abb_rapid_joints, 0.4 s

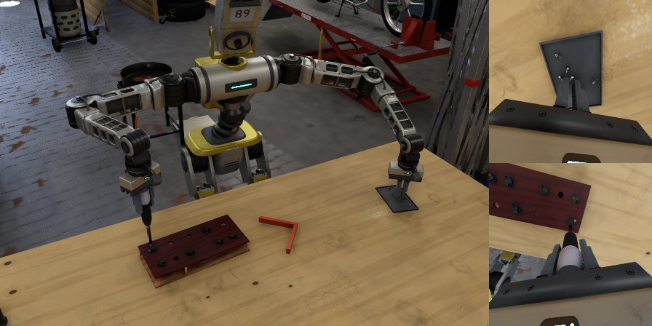R joints 86 85 -82 109 -89 94 -6, 365 -420 965, 0 0 -100, 50 -87 0, 34. L joints 78 64 -105 69 -86 64 -31, 451 478 783, 0 0 -100, -59 -80 0, 8. Torso joints 402. Base. Camera 1428 -606 1794, -76 36 -55, 42 91 0
T_ROB_R: MoveAbsJ [85.9,85.4,-82.2,109.0,-88.9,93.6,-6.4], vmax, fine, tool0;
T_ROB_R: g_MoveTo 34.4;
T_ROB_L: MoveAbsJ [77.8,63.9,-105.3,69.4,-85.6,63.7,-31.4], vmax, fine, tool0;
T_ROB_L: g_MoveTo 8.5;
Set_torso [401.6];
Set_base [0.0,0.0,0.0];

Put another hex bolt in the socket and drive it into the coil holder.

T_ROB_R: MoveAbsJ [85.5,85.4,-82.4,108.9,-89.2,93.0,-6.5], vmax, fine, tool0;
T_ROB_R: g_MoveTo 0.0;
T_ROB_L: MoveAbsJ [76.7,63.4,-105.3,68.4,-85.4,62.7,-30.3], vmax, fine, tool0;
T_ROB_L: g_MoveTo 9.2;
Set_base [-0.2,0.0,0.0];
